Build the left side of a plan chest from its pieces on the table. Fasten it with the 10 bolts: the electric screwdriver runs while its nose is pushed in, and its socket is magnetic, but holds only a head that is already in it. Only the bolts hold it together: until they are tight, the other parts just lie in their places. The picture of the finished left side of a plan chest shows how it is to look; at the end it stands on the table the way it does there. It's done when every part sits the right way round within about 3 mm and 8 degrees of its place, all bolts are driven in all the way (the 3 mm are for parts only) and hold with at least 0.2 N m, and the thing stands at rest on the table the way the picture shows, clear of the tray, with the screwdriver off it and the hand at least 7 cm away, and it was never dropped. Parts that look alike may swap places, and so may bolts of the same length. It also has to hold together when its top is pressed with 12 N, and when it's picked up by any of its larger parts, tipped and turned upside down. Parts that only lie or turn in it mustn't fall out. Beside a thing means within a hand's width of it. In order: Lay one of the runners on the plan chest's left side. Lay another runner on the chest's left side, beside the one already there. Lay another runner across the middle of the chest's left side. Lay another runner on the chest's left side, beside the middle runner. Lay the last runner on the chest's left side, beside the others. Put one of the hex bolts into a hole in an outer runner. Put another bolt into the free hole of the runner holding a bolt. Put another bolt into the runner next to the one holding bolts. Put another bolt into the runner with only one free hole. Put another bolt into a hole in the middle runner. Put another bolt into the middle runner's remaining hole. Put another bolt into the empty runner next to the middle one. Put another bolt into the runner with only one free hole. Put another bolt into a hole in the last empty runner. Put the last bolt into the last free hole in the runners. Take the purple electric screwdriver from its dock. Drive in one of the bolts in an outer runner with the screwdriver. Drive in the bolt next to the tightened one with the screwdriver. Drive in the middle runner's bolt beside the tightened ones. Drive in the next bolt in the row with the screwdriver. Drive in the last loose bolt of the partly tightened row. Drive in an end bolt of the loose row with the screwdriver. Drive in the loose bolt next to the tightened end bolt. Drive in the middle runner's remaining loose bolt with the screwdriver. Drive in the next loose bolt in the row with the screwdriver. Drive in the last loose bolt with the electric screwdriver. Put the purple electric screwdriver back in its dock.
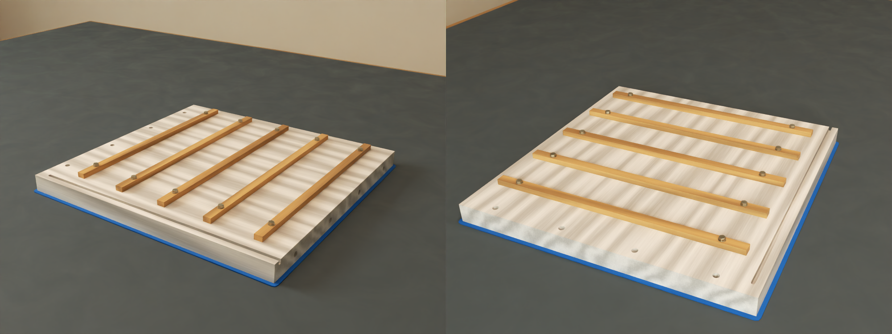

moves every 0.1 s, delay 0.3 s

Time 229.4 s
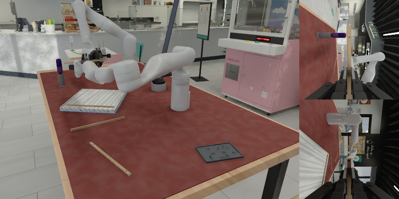C521 R421569598545498411495400500008e376493682 L399569582454501589504400503008e480554446

hold
hold
Le504521499
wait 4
L500500500
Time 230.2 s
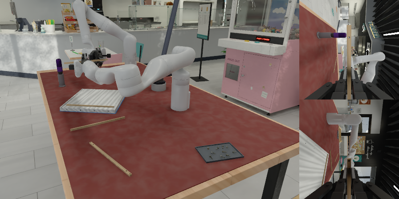C521 R421569598545498411495400500008e376493682 L399569582454501589504400503008e481559445

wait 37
R500500500500500500522
hold
hold
hold
hold
R499500502 L501500498
